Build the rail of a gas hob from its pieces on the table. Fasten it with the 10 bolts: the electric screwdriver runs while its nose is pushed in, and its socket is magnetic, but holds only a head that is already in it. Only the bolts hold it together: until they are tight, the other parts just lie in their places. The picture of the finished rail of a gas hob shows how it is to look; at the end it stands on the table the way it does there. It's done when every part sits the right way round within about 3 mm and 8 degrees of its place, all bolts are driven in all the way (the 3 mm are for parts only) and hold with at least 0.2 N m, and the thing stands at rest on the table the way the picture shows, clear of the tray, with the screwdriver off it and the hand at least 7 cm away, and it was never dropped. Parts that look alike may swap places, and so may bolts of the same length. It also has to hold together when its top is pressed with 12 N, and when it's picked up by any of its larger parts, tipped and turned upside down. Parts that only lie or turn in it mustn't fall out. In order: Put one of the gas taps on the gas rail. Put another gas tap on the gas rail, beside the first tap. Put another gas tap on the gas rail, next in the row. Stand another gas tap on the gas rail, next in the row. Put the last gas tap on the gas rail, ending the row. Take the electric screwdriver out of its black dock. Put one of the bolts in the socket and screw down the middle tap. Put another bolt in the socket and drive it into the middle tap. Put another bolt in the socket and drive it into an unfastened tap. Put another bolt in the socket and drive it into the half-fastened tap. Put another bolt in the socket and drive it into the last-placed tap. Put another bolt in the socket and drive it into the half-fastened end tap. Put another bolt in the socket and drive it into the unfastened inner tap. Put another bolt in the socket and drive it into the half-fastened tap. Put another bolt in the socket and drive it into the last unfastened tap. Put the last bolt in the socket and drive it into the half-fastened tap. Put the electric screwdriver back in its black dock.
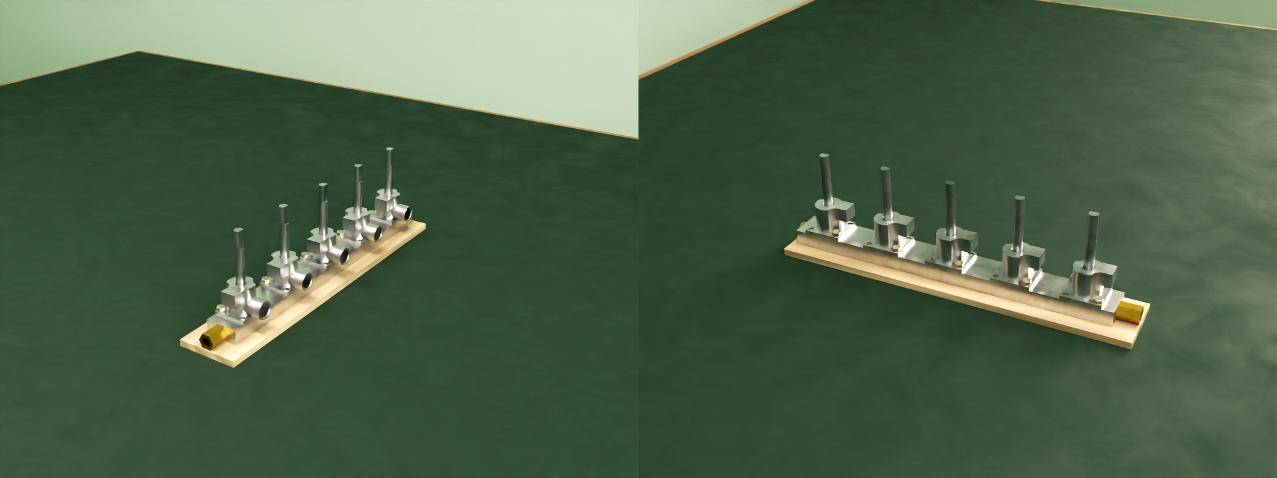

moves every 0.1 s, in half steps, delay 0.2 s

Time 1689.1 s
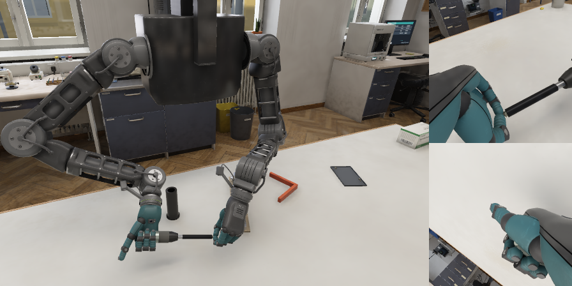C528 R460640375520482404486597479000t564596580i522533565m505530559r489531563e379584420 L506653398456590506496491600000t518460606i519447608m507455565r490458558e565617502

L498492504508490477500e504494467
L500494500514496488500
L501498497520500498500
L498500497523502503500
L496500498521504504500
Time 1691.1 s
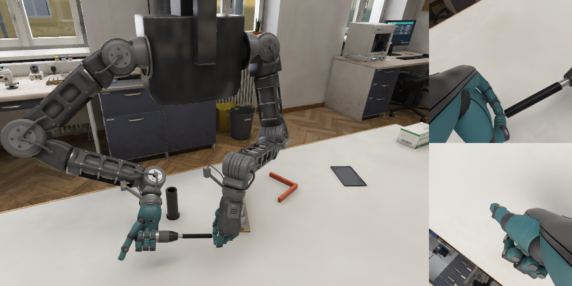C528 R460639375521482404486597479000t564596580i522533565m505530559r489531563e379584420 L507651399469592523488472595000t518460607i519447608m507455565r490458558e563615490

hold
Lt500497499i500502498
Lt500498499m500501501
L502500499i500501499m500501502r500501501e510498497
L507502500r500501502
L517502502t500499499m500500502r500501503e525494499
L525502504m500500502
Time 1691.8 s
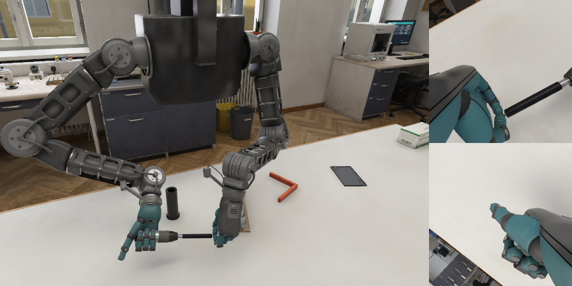C528 R460639375520482404486597479000t564596580i522533565m505530559r489531563e379584420 L507652399469592523488472595000t518460607i519446607m507456566r490458559e564615490

L528504505i500501500m500500503r500500502
L521504504
L511502503r500500502
L492498498m500500501
hold
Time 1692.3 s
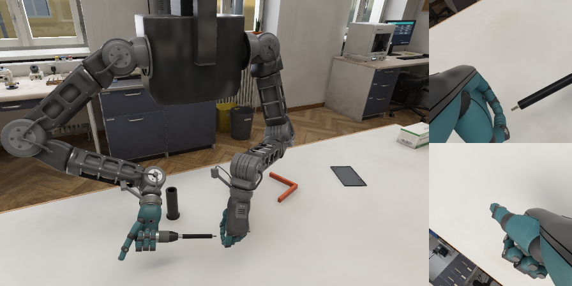C528 R460639375520482404486597479000t564596580i522533565m505530559r489531563e379584420 L513653400469592523488472595000t518460606i519447607m507456569r490459561e569614492

hold
hold
hold
hold
Lm500500501
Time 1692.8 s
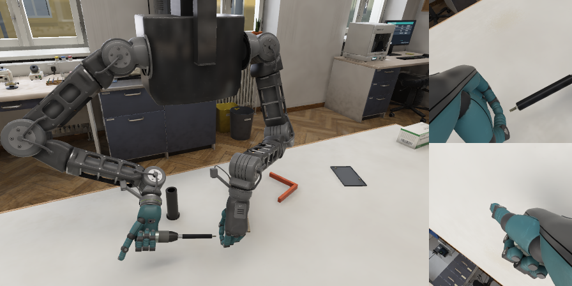C528 R461639375520482404486597479000t564596580i522533565m505530559r489531563e379584420 L511652400469592523488472595000t518460606i519447608m507456570r490459563e568614491

hold
hold
hold
hold
hold
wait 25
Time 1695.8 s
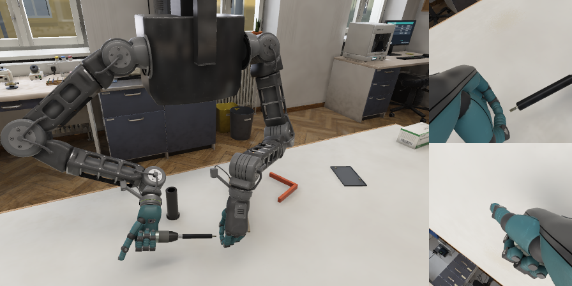C528 R460639375520482404486597479000t564596580i522533565m505530559r489531563e379584420 L511652400469592523488472595000t518460606i519447608m507457571r490459563e568614491

hold
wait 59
L503500501
R503500505506502494500 L508494507500506500500t499501500i500499500m500500501r500501501
R506500510512506489500 L521488516501516502500t499503500i499496500m499500502r500501502
R514504520520514482500 L537482527499528503500t499505500i499495500r500501503
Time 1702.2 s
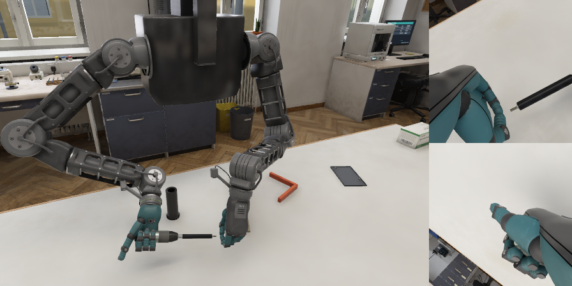C528 R460640376520483403487597481000t564596580i522533565m505530559r489531563e379584421 L512652400469592524490472595000t518460606i519447608m507457571r490459563e569614492

R522506526526518473500 L550480538500538504500m500500502
R527510535531520470500 L559476547501546506500m500500502
R526512538533522469500 L563472549501550506500
R531514542533524469500 L561468550501552506500
R533514545534526471500 L563466549503552505500
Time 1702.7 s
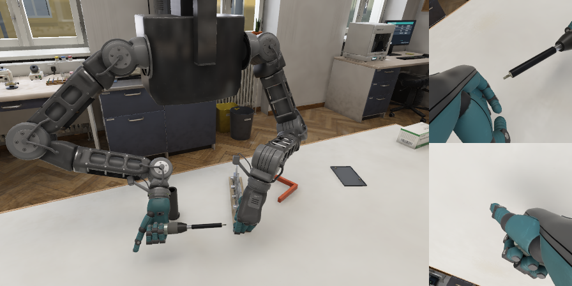C528 R465643383502504400509600504000t564596580i522533565m505530559r489531563e382588422 L525646411476591534525472593000t517465606i518442608m506457574r490460566e585609497

R533512550534526471500 L563466549503552505500
R533512553535526473500 L560466548501552506500
R531508554535526473500 L557470550501550506500
R532504555535526473500 L554474545503544505500
R535500556534526476500 L541480532502532503500
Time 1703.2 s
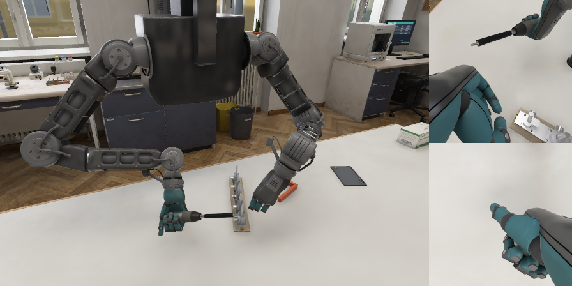C528 R474648399482540410541586530000t564596580i522533565m505530559r489531563e388596426 L544636426492590543569474568001t517465606i518442608m506457574r490460566e600600502

R537500557535528477500 L527488519501520502500
R537500560535528477500 L513494511503510501500
R538500561535528477500
R539498560535528477500 L499500498
R543494558536528479500 L499500498500500500500
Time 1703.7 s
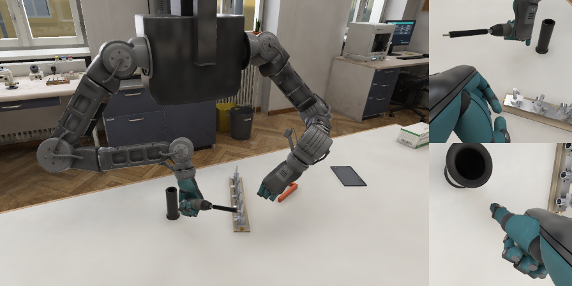C528 R484649416473570434566564540000t564596580i522533565m505530559r489531563e394603432 L549634430496589545578475558001t517465606i518442608m506457574r490460566e604596504

R545488557539528480500
R543484554537528481500
R540480553537528481500
R541478555538528482500
R542476557539526484500
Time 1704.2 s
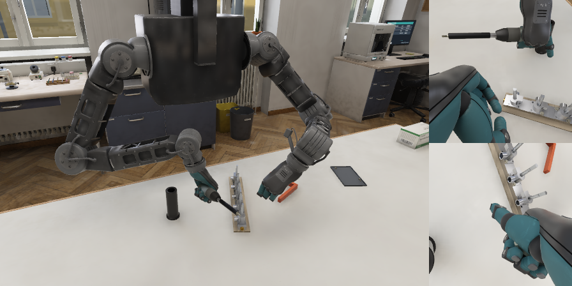C528 R494647431474590466584539538000t564596580i522533565m505530559r489531563e401610441 L549634430496589545578475558001t517465606i518442608m506457574r490460566e604596503

R544474556539526484500
R541468550538526485500
R539466547539526487500
R538462542540526486500
R538458538540526486500
